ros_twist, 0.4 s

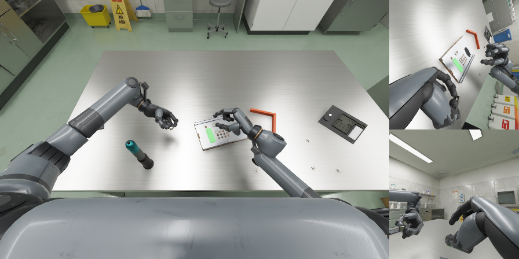R 455 -98 144, 25 83 -49, 76 15 64, 10, tips 17 28 123, 25 65 125, 6 44 75, -13 40 67. L 429 99 117, -87 -48 -10, -41 60 68, 0, tips 17 -36 107, 25 -56 109, 6 -45 64, -14 -42 56. Base. Head 0 60. Camera 117 0 649, 50 0 -87, 0 -100 0

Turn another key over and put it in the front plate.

right_twist: {linear: {x: -0.004, y: 0.005, z: 0.025}, angular: {x: 0.23, y: 0.08, z: -0.23}}
right_gripper: {position: 0.010}
right_thumb: {thumb_x: 0.000, thumb_y: 0.000, thumb_z: 0.000}
right_index: {index_x: 0.000, index_y: 0.000, index_z: 0.000}
right_middle: {middle_x: 0.000, middle_y: 0.000, middle_z: 0.000}
right_ring: {ring_x: 0.000, ring_y: 0.000, ring_z: 0.000}
left_twist: {linear: {x: 0.032, y: -0.082, z: 0.019}, angular: {x: 0.04, y: 0.46, z: 0.38}}
left_gripper: {position: 0.000}
left_thumb: {thumb_x: 0.000, thumb_y: 0.000, thumb_z: 0.000}
left_index: {index_x: 0.000, index_y: 0.000, index_z: 0.000}
left_middle: {middle_x: 0.000, middle_y: 0.000, middle_z: 0.000}
left_ring: {ring_x: 0.000, ring_y: 0.000, ring_z: 0.000}
cmd_vel: {linear: {x: 0.000, y: 0.000}, angular: {z: 0.000}}
head: {pan: 0.00, tilt: 0.00}
